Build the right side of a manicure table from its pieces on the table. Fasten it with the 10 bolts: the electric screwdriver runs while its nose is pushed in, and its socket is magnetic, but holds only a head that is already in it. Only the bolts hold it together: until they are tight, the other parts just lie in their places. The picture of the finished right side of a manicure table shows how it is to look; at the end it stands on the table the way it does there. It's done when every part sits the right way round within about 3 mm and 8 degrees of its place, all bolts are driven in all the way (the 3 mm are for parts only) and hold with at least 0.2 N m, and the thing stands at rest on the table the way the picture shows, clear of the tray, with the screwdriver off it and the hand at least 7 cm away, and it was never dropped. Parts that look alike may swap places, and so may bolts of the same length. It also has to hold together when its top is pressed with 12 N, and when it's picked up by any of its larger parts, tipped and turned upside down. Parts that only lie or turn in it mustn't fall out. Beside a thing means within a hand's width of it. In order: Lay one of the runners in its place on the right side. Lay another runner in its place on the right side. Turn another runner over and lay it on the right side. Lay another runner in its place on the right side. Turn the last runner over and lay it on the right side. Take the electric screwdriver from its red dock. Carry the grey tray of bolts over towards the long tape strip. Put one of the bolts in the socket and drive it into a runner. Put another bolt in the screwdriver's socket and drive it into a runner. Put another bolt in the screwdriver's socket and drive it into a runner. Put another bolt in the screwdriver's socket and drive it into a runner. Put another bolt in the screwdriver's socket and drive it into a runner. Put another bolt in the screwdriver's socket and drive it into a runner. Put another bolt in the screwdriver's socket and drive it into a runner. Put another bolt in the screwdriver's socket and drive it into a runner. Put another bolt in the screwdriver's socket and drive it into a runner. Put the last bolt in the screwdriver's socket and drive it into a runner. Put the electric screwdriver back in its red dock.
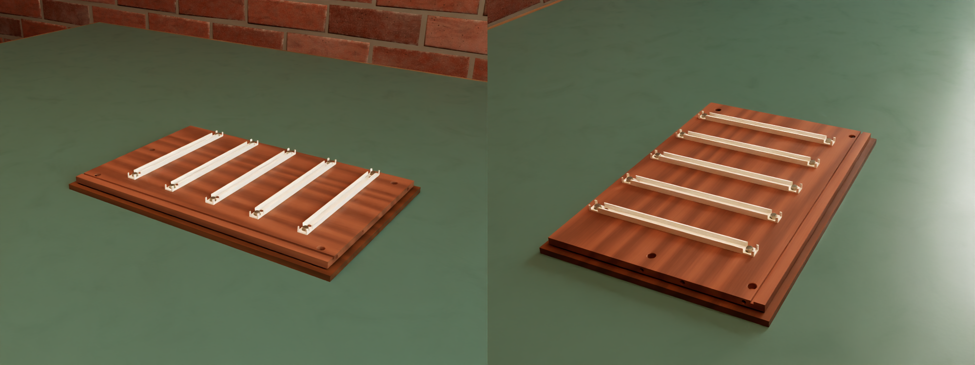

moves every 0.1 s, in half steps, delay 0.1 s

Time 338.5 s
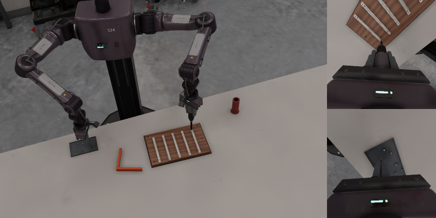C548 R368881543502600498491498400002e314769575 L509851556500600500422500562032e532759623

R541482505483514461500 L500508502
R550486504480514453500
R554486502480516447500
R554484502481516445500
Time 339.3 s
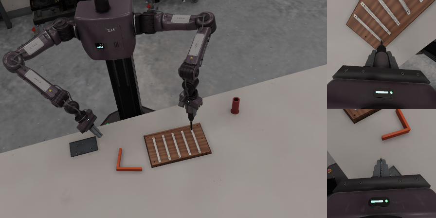C548 R389873544560573468464489407002e291780595 L509851557500600500422500562032e532759623

R551480506485510445500
R552484502488506453500
R552488496491504461500
R548496492494504474500
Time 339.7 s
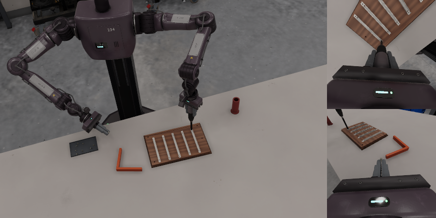C548 R400868545580541457454496411002e291791599 L509851557500600500422500562032e532758622

R541502489497502484500
R529504490
R517502493
R508500495
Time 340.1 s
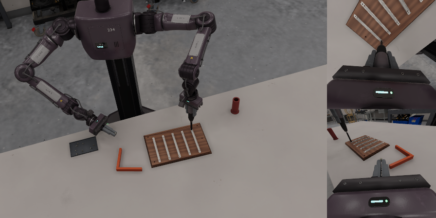C548 R409868542584528454452500412002e298799596 L509851557500600500422500562032e532758622

R502500500
R500500502
hold
hold
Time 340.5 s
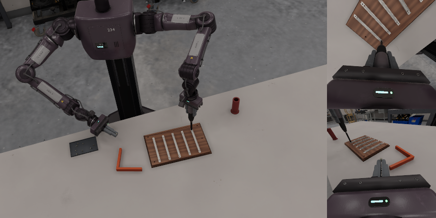C548 R410868541584528454452500412002e299800595 L509851557500600500422500562032e532758623

hold
hold
hold
hold
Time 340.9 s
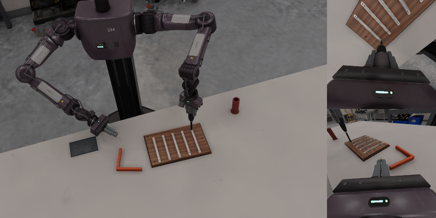C548 R410869541584528454452500412002e299800595 L509851556500600500421500562031e532758623

hold
hold
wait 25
L500502502500500498500
L498500502500500496500
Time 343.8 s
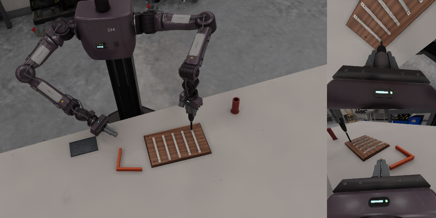C548 R410869541584528454452500412002e299800595 L509851556500600500422500562031e532758623

L494500502501500492500
L486502501501500486500
L480502500502500480500
L474502498504500476500
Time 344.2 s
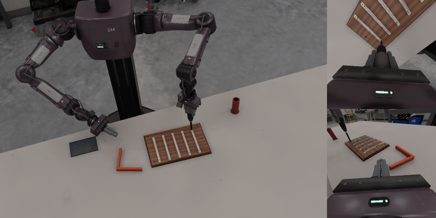C548 R410869541584528454452500412002e299800595 L507851556505600500422504562031e530757620

L472506498504500474500
L470508500504502474500
L470508500504502474500
L472508500504500476500
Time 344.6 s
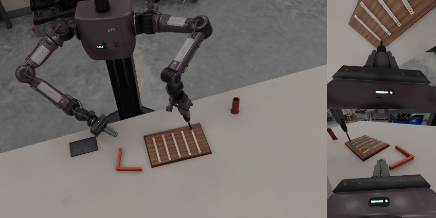C548 R410869541584528454452500412002e299800595 L501851555524597503424516563031e523753607

L474508500504500478500e444492434
L478502500503500482500e448486448
L484492499501498488500
L480476500500498498500e472474482
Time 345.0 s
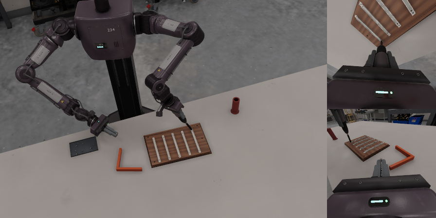C548 R410869541584528455452500412002e299800595 L495853554540591506428528563031e512751593

L470464498498500506500e477460494
L454456496499502514500e478450504
L439450495498500520500e487456509
L425444490496500522500
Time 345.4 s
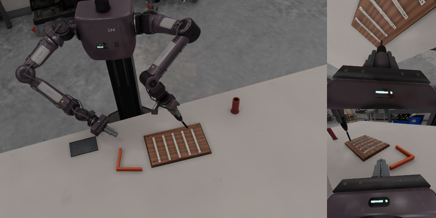C548 R410869541584528455453500412002e298800595 L488847554537593506427525563031e507743592

L414444485496500526500
L412444485496500528500
L411444487494500529500e497486506
L409450489496500524500
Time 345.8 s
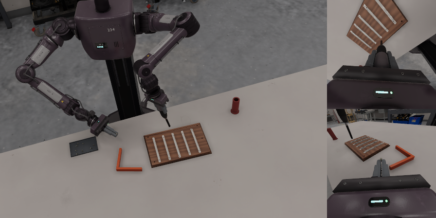C548 R410869541584528455452500412002e299799595 L470834550518598503423512562031e508738595

L409456489496500520500
L407470488497500514500e464492477
L407480486499500510500
L404488484
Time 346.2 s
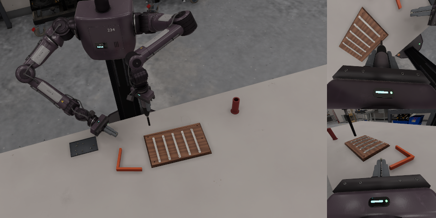C548 R410869541584528454452500412002e298800595 L450826547502600500422502562031e503735593

L402496484e424496454
L403500488
L407498488
L417500489e423504472
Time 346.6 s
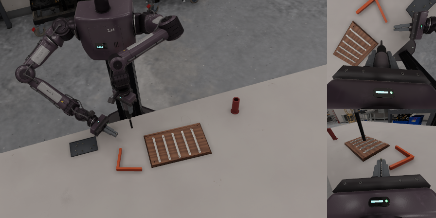C548 R410869541584528454452500412002e298800595 L428825543500600500422500562031e487734583

L427502492
L447504494
L468508499
L486510501
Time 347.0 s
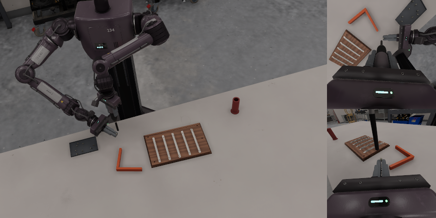C548 R410869541584528454452500412002e298800595 L411826541501600500422500562031e473736579

L498508502
L504504504
hold
hold
